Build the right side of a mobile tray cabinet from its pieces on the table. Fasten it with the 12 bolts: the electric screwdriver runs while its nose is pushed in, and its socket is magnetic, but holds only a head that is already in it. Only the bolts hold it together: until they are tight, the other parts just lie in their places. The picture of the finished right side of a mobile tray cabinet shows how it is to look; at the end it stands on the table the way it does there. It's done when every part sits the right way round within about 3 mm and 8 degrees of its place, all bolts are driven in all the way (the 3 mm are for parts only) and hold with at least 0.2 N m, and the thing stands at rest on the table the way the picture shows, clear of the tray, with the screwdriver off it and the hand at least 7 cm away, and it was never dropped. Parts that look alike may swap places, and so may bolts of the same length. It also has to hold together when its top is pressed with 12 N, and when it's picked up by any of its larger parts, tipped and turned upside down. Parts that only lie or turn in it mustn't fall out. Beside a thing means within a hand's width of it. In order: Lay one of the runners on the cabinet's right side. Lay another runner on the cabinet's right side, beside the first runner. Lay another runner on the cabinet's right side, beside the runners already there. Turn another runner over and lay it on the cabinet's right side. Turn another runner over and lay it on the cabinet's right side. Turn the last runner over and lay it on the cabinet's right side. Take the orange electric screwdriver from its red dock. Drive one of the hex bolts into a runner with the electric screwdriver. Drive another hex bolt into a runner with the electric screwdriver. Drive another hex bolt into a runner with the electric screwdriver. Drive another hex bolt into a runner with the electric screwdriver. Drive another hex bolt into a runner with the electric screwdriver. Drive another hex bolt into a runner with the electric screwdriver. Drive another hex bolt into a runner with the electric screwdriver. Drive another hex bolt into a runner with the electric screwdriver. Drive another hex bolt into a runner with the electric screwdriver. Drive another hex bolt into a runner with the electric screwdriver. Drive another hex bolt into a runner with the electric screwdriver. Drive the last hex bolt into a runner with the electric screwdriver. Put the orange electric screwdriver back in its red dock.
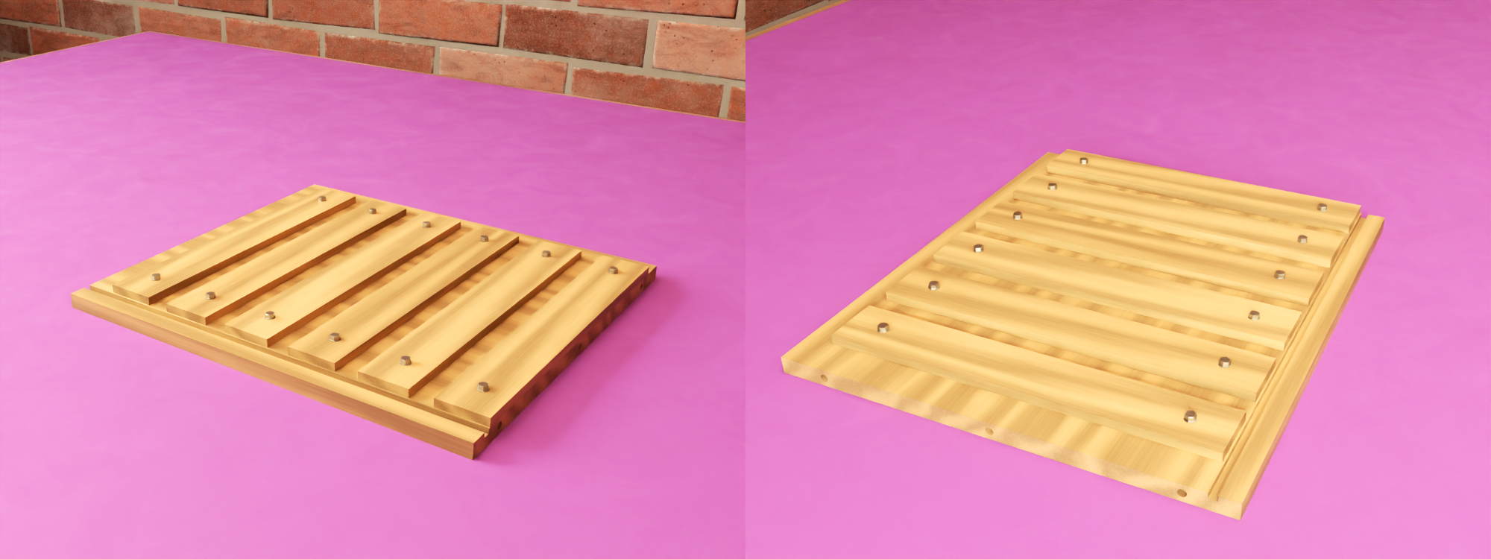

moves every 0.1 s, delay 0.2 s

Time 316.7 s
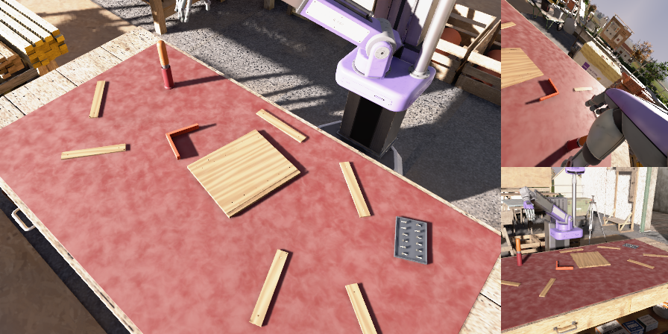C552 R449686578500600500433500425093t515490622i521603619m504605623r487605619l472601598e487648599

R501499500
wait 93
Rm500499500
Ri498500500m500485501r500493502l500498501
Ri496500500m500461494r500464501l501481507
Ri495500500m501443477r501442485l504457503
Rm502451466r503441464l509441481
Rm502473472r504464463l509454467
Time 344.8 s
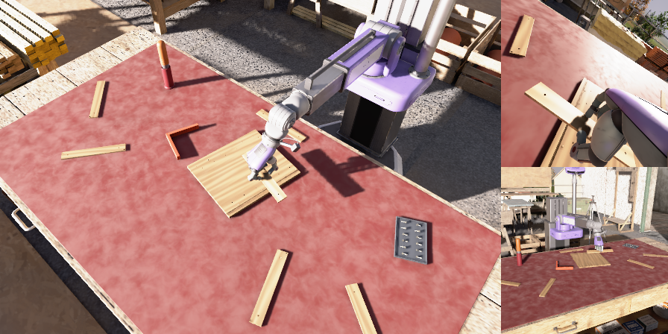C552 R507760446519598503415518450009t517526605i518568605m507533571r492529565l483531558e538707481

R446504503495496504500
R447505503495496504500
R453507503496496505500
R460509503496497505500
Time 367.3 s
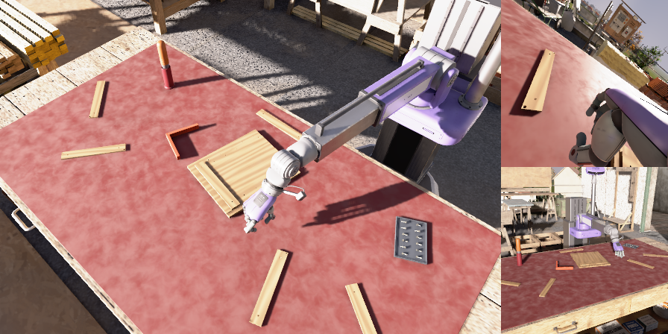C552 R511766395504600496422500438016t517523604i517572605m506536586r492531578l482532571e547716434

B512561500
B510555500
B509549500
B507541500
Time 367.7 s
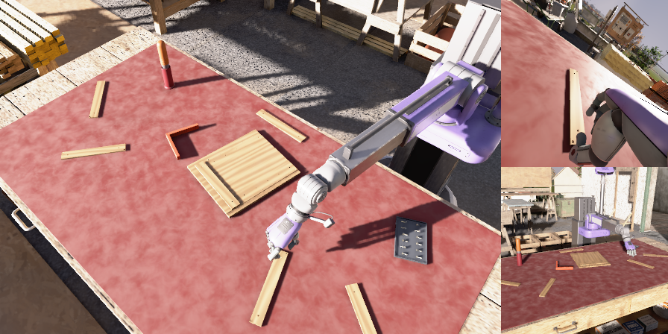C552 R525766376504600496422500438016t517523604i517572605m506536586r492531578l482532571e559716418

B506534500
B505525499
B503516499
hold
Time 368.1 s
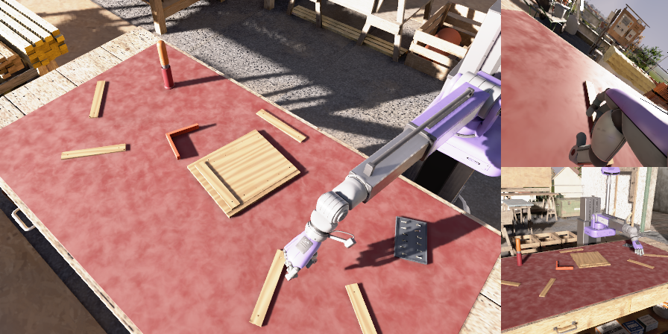C552 R536766363504600496422500438016t517523604i517572605m506536586r492531578l482532571e571716403

hold
hold
hold
hold
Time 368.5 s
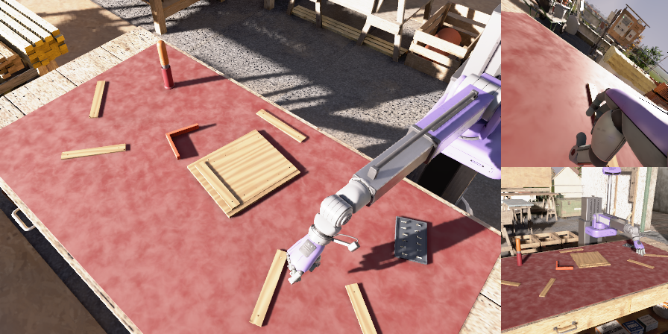C552 R537766361504600495422500438016t517523604i517572605m506536586r492531578l482532571e573716400

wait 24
R500498501
R500497501i500501500
R505495498500501499500t499496502i499505500
R512495493501503498500t499495502i499506500
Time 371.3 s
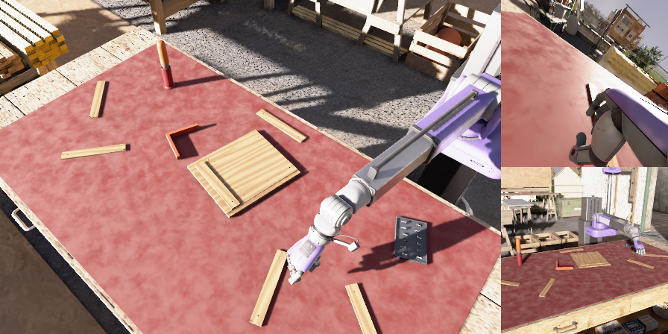C552 R537765361504600496422500438016t517523604i517572605m506536586r492531578l482532571e573716400

R522495484503506498500
R531495476504509497500
R537493472504511497500
R539491469503512498500
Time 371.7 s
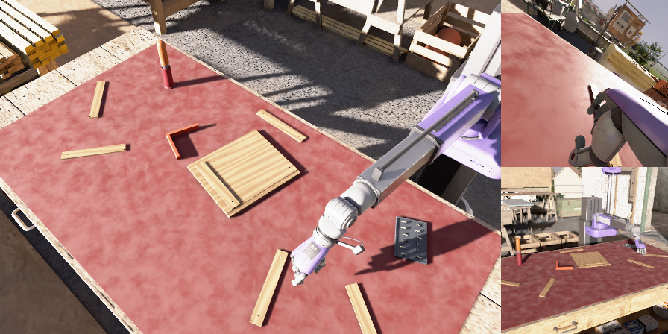C552 R541764358506600497419503441023t516519606i516578605m506536586r492531578l482532571e577714396

R540491468503512499500
R540492468503513500500
R540494470502513501500
R540495471502513502500
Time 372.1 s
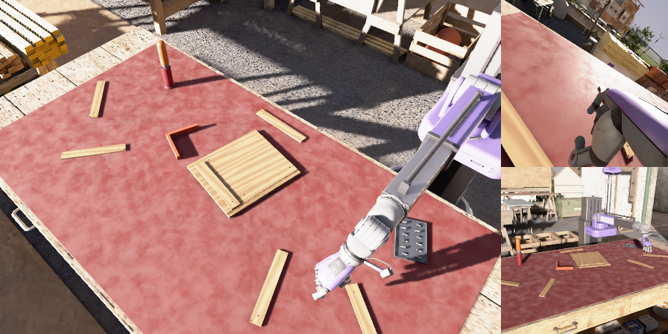C552 R558761345508600501410508457024t516518606i516578605m506536586r492531578l482532571e595710378

R537496473501512503500
R531497477500511503500
R522498484500508503500
R514498490500505502500
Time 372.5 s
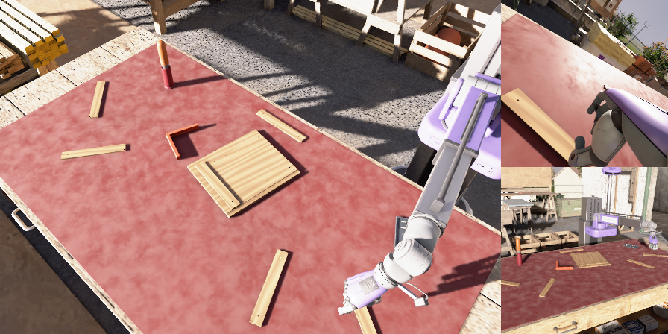C552 R573760333505600501404505473024t516518606i516578605m506536586r492531578l482532571e610710365

R507498496500503501500
R503498499
hold
hold
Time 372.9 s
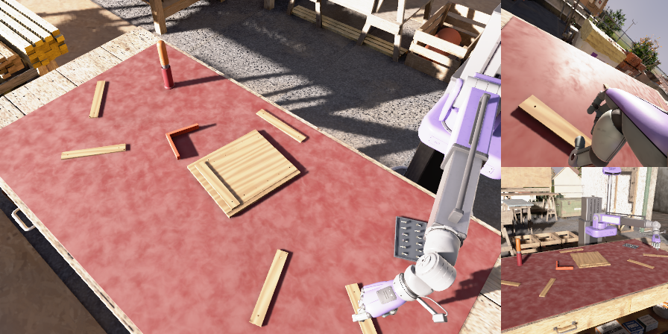C552 R578760330503600501402503480024t516518606i516578605m506536586r492531578l482532571e615710361

hold
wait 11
R500500501
R500503500
R500508500
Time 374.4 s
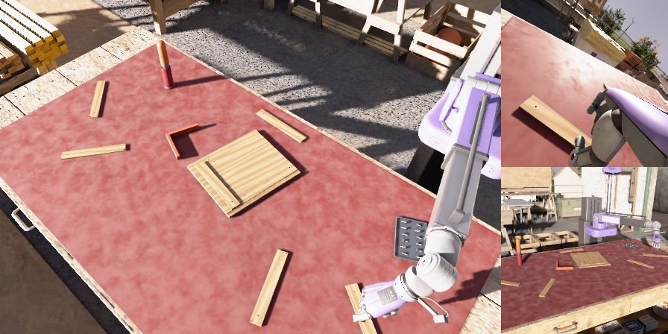C552 R578760329503600501402503480024t516518606i516578605m506536586r492531578l482532571e615710361

R500515500
R501522501
R502525501
R503524502
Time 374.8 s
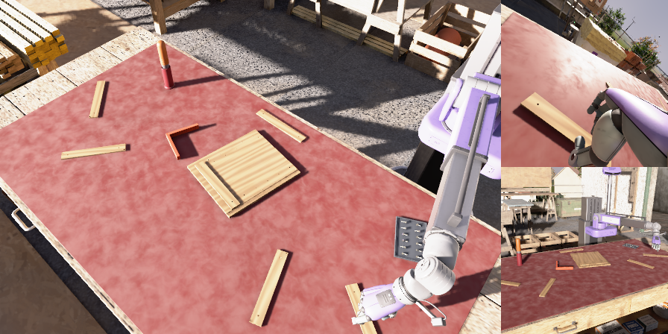C552 R578764329503600501402503480024t516518606i516578605m506536586r492531578l482532571e615713360

R502519502
R501513501
R500508501
R500504501
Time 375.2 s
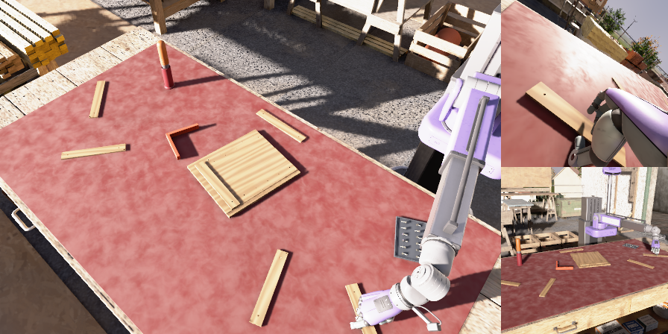C552 R579773329503600501402503480024t516518606i516578605m506536586r492531578l482532571e616721360

R500502501
hold
hold
hold
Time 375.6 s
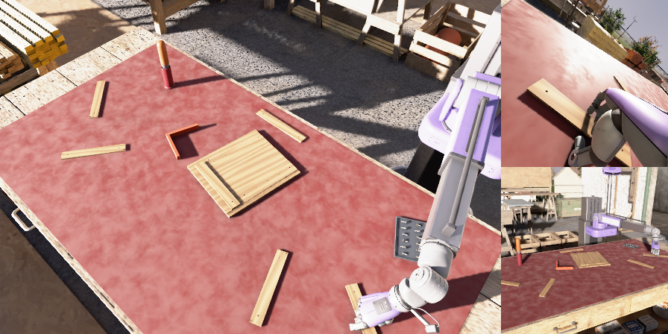C552 R579776329503600501402503480024t516518606i516578605m506536586r492531578l482532571e616724360

hold
hold
hold
hold
hold
hold
R500499501
hold
R500500501
hold
hold
R500500501
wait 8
Rt500502499i500498500
R500500500t500501500i500500501
R501501500t501505499i501495499m500499499r500500498l500500499
Rt501511498i502489497m500498496r500499496l501499496
Rt502517495i503482494m500498496r500499496
Rt502516494i503483493m500498496r500499496l502499496
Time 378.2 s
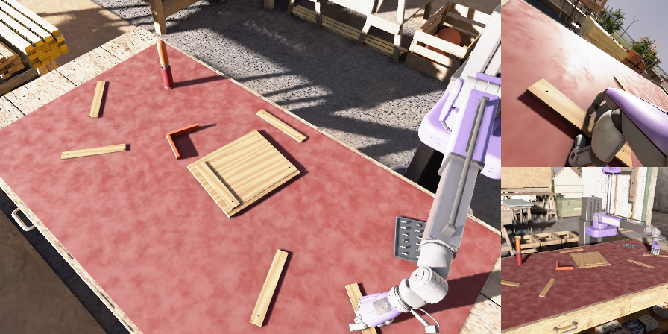C552 R579776329503600501402503480021t516520606i516577605m506536586r492531578l482532570e616724360

Rt501512495i501489497m500498496r500499496l502500496
Rt501507496i501494499m500499496r500499496l501500496
Rt501510495i501492498m501499496r500499496l501499496
Rt501512495i501490497m501499496r500499496l500499496
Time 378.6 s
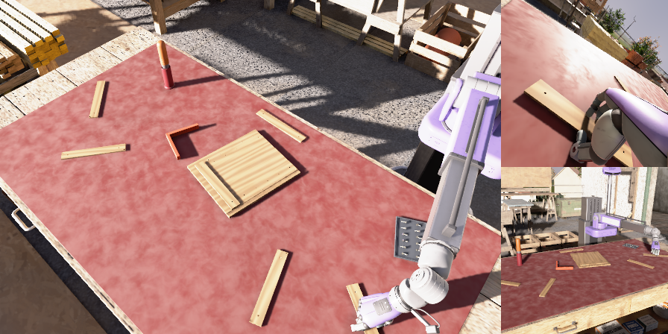C552 R579776329503600501402503480009t517526605i518569603m506533580r492530572l484531564e616724360

Ri501488497m500499496r500499496l500499496
R500500501t502513495i502489497m500499496r500499496
R500499502t502512495m500500496r500500496l500501498
R500499502t501511495i501490497r500500496
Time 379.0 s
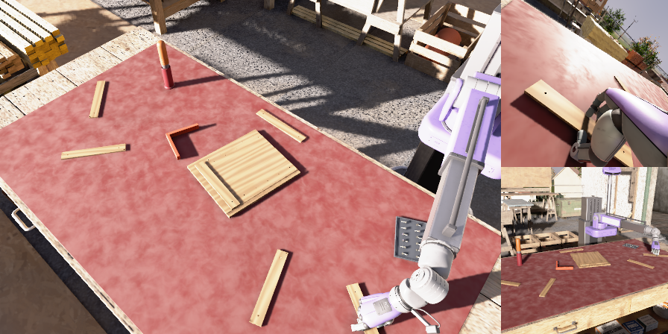C552 R579776329503600501402503480009t517526605i518569603m507532575r492529568l483530559e616724360

Rt501510495i501491497m500500498
R500499501t501509496m500501498
R499498501i501492497r500500498
Rt501508497
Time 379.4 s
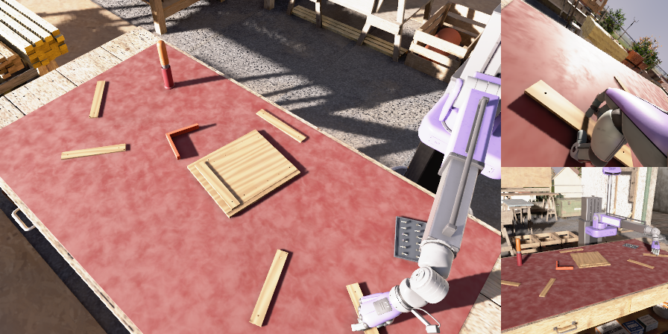C552 R579776329503600501402503480009t517527604i518569604m507532572r492529565l483531557e616724360

R499497501i501493498
hold
hold
Rt500507497
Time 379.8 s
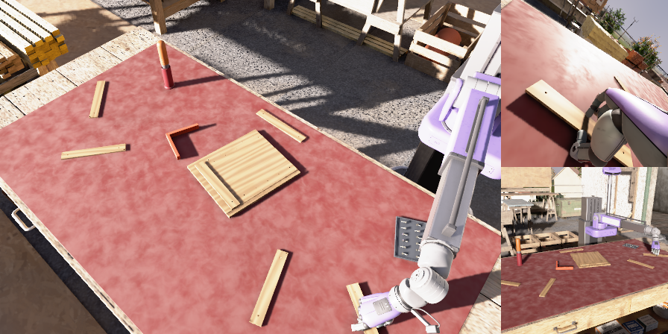C552 R579776329503600501402503480009t517527604i517569604m507533570r492528564l483531557e616724360

Rt500506498
Rt500505498i501493497
Ri501494497
hold
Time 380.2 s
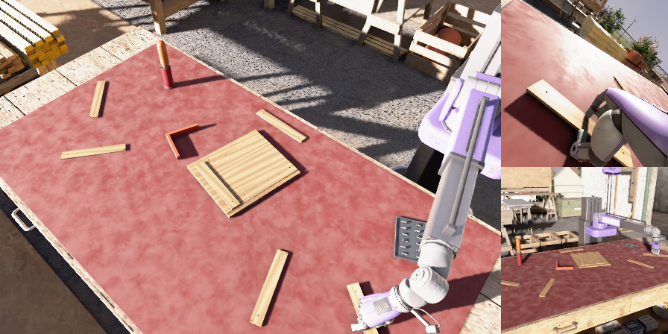C552 R579775329503600501402503480008t517527604i517569605m507533570r492528564l483531557e616723360

Rt500504499i501495498
R500498502
R500497502t500505499i501494498
R500495502
R500493501
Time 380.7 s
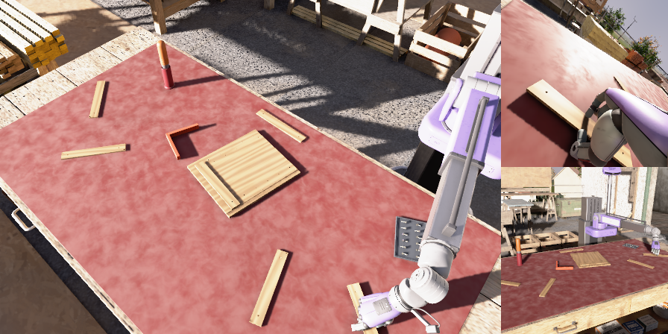C552 R579775329503600501402503480008t517528604i518568605m507533570r492528564l483531557e616723360

R500485502t500504498i501495498
R499474504500499499500t500503499i501496499m500500501l501500501
R492468514501498498500i500497499m500500502r499501500l501500502
R480470527502497497500t500498501i499503502m499502512r499501510l499500510
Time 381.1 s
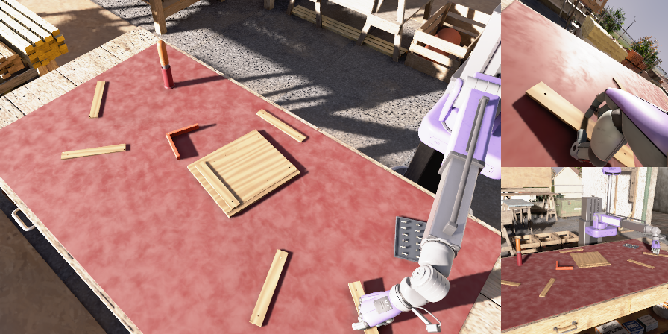C552 R579773329503600501402503480007t517528605i518567605m507533570r492528564l483531557e616721360

R470478539502497495500l499500509
R505504494499501501500t500498500m500502507r500501506
R519512477m500501503r500501503
Rm500501503r500501503l500501502
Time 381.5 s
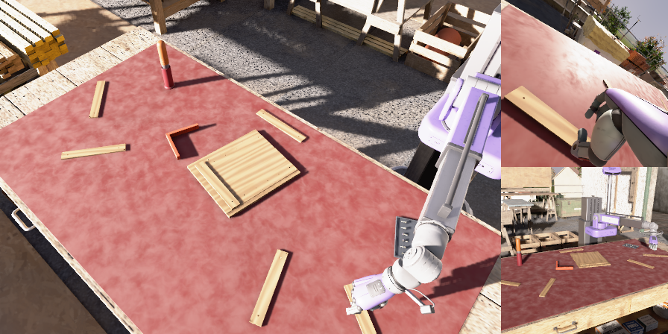C552 R572762338507600503403507477007t517529604i518567605m506534580r491529572l482531564e608711368

Rm500501503r500501504l500501505
Rm500501503r500501503
Rm500501503
hold
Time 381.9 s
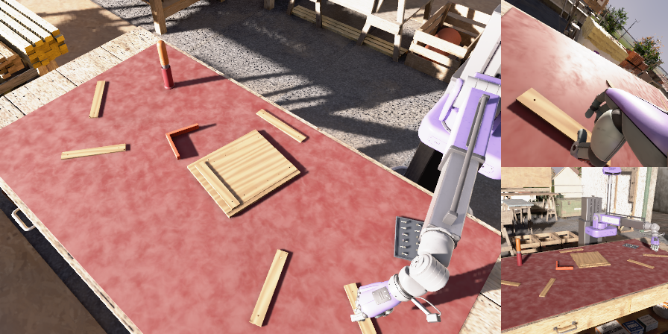C552 R577765332504600502402505479008t517528604i517568606m506535584r492530576l482532568e613714363

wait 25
Rt500496500i500503500
R500498502t499493501i499507500
R501494500t499491502i499509499
R502487496499499500500i499507499
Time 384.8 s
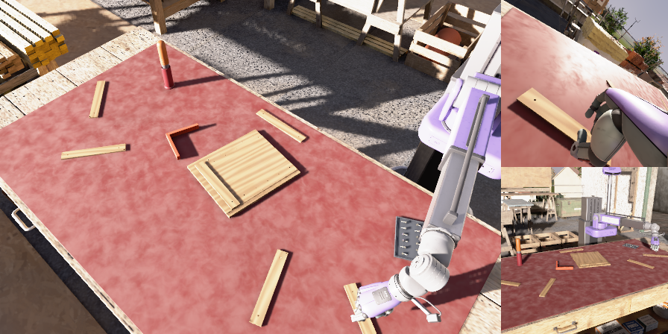C552 R577765332504600502402505479010t517527604i517568606m507536586r492531578l482532570e613714363

R503484493499498501500
R502486493
R502491496
R501495499
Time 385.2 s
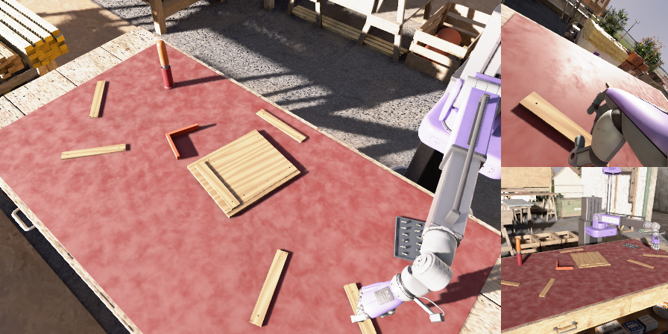C552 R578762330504600501403504478023t517519606i516578605m507536586r492531578l482532570e614711362

hold
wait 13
R500500501
R500503501
R500508501
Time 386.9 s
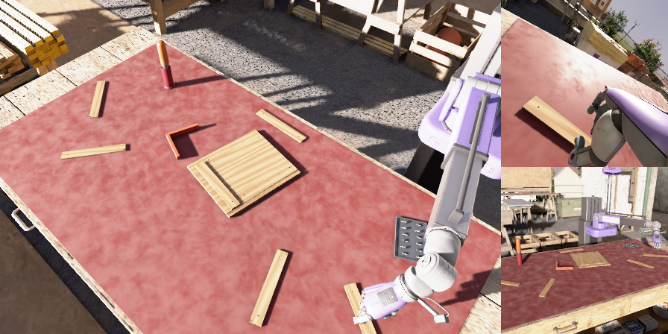C552 R578760329503600501403504477023t517518606i516578605m507536586r492531578l482532570e615710361

R500515501
R500521502
R501524502
R501524502
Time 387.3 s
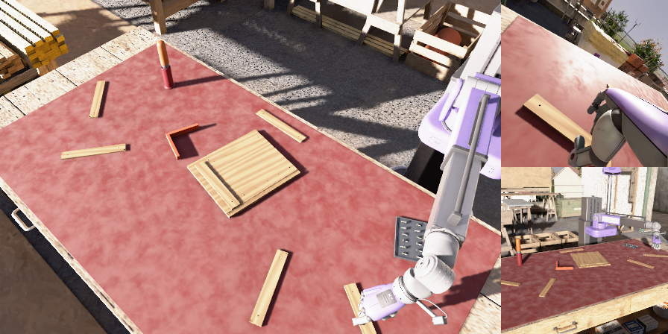C552 R578764329503600501403504477023t517518606i516578605m507536586r492531578l482532570e615715361

R501519502
R500513502
R500508502
R501505501
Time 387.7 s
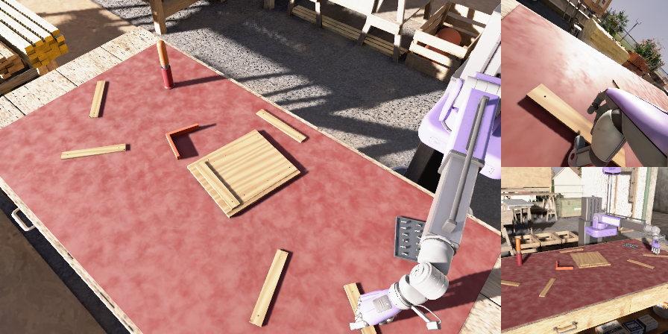C552 R578773329503600501403504477023t517518606i516578605m507536586r492531578l482532570e615721361

R501502501
R500501501
R500500502500499500500
R500499502
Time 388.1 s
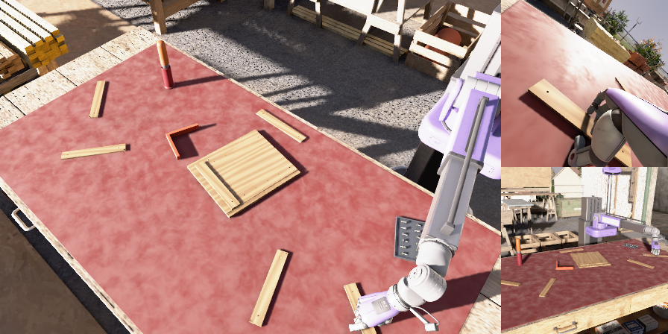C552 R579776329503600501403504477023t517518606i516578605m507536586r492531578l482532570e615724361

hold
Ri500500501
hold
hold
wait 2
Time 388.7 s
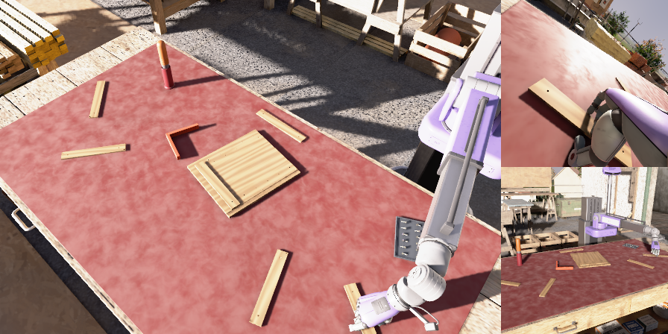C552 R579776329503600501403503476023t517518606i516578605m507536586r492531578l482532570e615724361

hold
R500500501
Ri500501500
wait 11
Rt500502499i500498500
R500500501t500501500i500499500
R500501501t500505499i501495499m500500499r500500498l500500499
Rt501511498i502488497m500498496r500499496l501500497
Rt501517495i503482494m500498496r500499496l501499496
Rt502516494i503484494m500498496r500499496l502499496
Rt501512495i501490497m500498496r500499496l502499496
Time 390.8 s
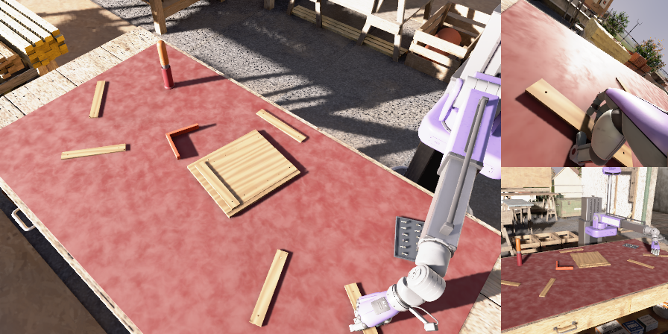C552 R579776329503600501403503476011t517526605i518569603m507535583r492531575l483532567e615724361

Rt500507496i500495500m500499496r500499496l501500496
Rt501510495i501492498m500499496r500499496l501499496
Rt501512495i501490497m500499496r500499496l500499496
Rt502513495i502489497m500499496r500499496l500500497
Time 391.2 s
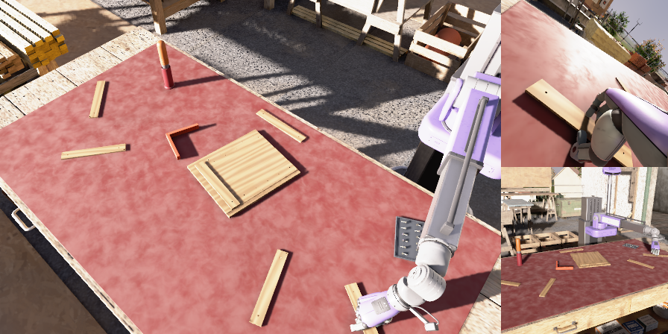C552 R579776329503600501403503476009t517526604i518569603m507533578r492529571l484531562e615724361

R500500500m500499496r500499496
R500499500t501512495i501490497m500500496r500500496l500501498
R500499500t501511495i501491497r500500496
R500498501t501510496m500500497
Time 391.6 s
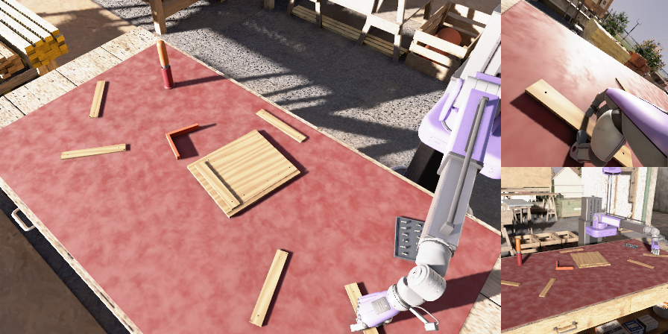C552 R579776329503600501403503476009t517527605i518569604m507532573r492528567l483531558e615724361

R499498501t501509496i501492498m500500498r500500497
R499497501
Rt501508497i501493498
R500497502t501507497
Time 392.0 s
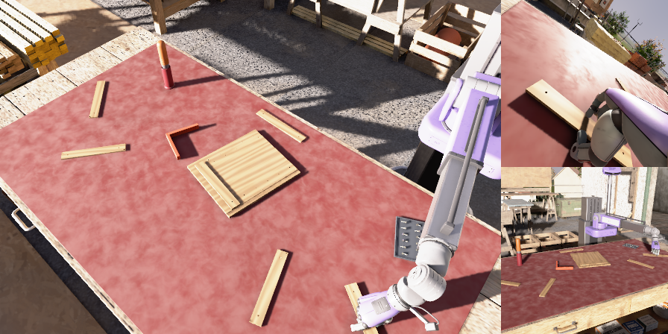C552 R578776329503600501403504476009t517527604i517569604m507532571r492528565l483531557e615724361

Ri501493497
Ri501494497
Rt500506498
Rt500505498
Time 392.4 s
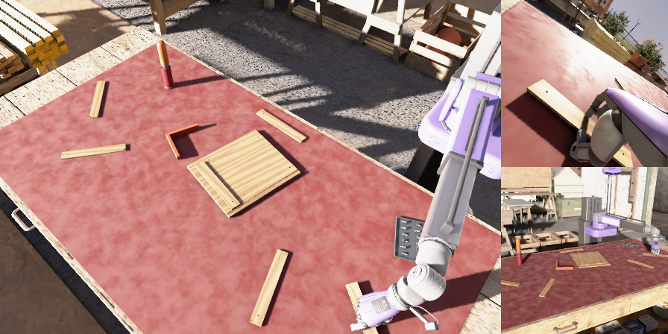C552 R578775329503600501403504476008t518527604i517569605m507532570r492528564l483531557e615723361

hold
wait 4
R500497501
R500495501
R500492501
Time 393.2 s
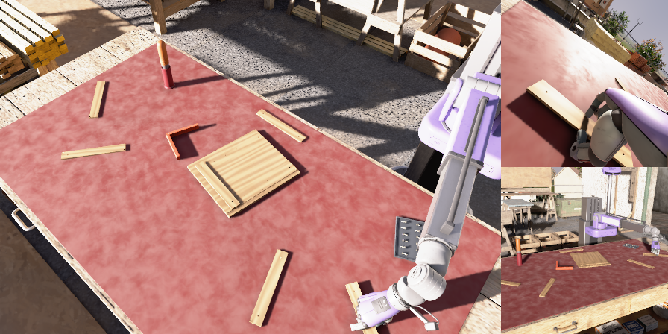C552 R578775329503600501403504476009t518527604i517569605m507532570r492528564l483531557e615723361

R499485503
R497475506
R490471516501499498500
R479475530502498496500
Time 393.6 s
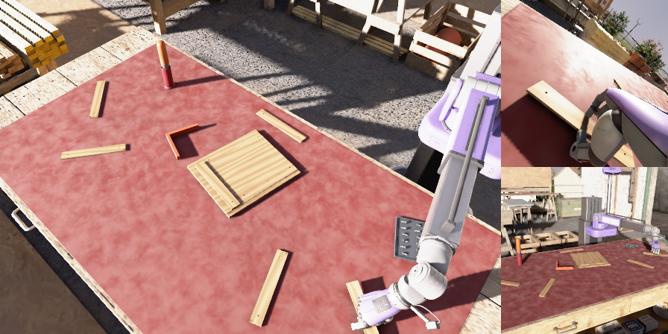C552 R578771330503600501403504476009t518527604i517569605m507532570r492528564l483531557e614718362

R468483542502497495500
R464490547502497495500t500505499
R463494547502496495500
R464494546502496495500t500506499i501493497
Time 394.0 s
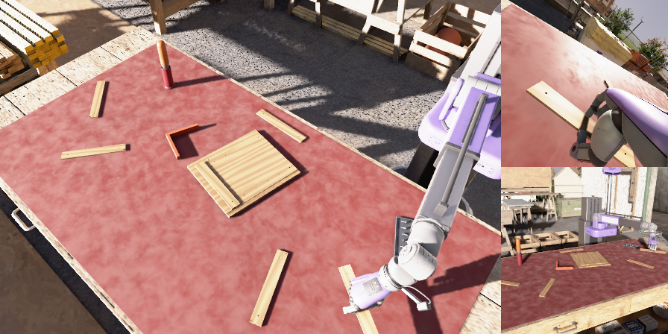C552 R571763339507600503404508474009t518527604i517569605m507532570r492528564l483531557e607712370

R464494545501496496500t500506498
R465494546500496496500
R466496546500496496500
R466497548500496497500
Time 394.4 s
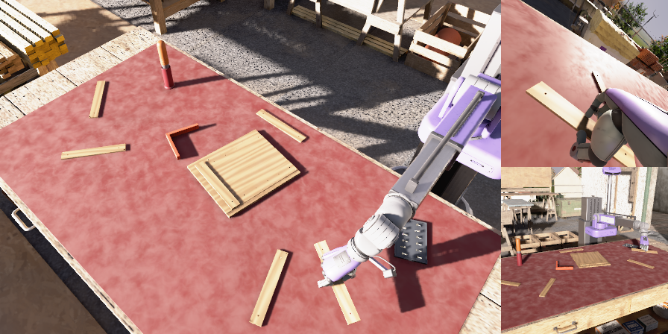C552 R557761357514599506406515469009t518527605i518569604m507532570r492528564l483531557e591709385

R465497549499496497500
R465495549499496498500
R464495550499496498500
R463497550499496498500
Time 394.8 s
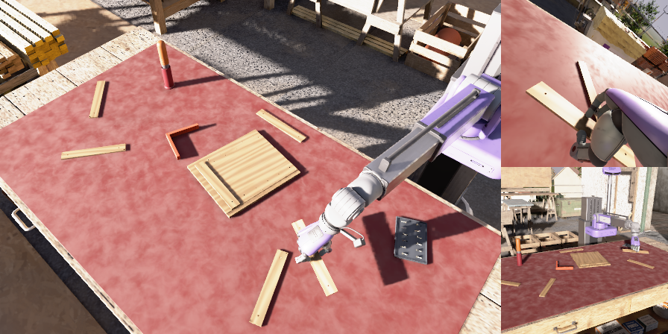C552 R543760375518598507409520464009t518527605i518568604m507532570r492528564l483531557e577707402

R463499549498496498500
R462500548497495499500
R463500547497495500500
R464499546497496501500
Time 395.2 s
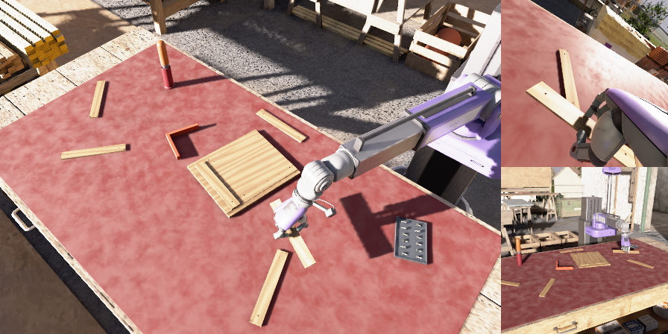C552 R526759397521598506412522458009t518527605i518568604m507532570r492528564l483531557e558707424

R466498546497496501500t499506498
R468498546497496501500
R469499546497496502500
R467501547497497502500
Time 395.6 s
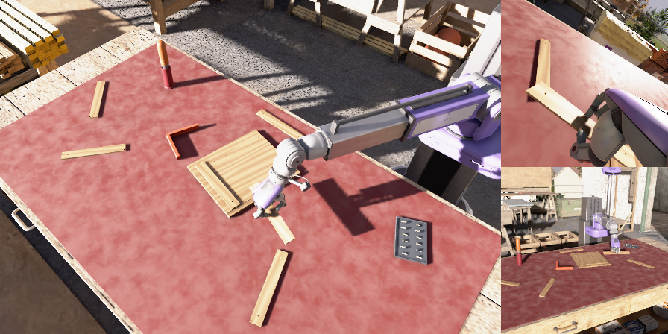C552 R514760412521598503415520452009t517527605i518568604m507532570r492528564l483531557e548707438

R466503547497497503500
R467504548497496503500
R468505548497496504500
R467505547497497505500
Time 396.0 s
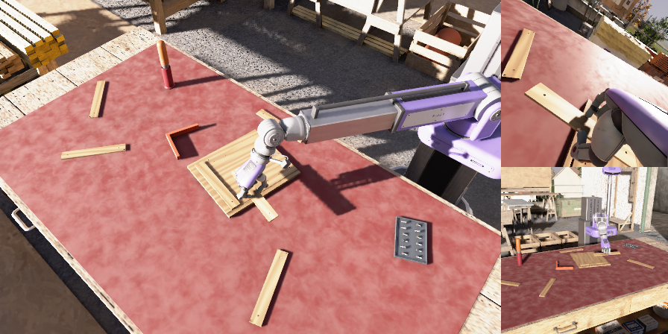C552 R498761432518598500417515446009t517527605i518568604m507532570r492528564l483531557e533709460

R468507542497497505500
R473508536497498504500t501506498
R480508527498498503500
R488507517
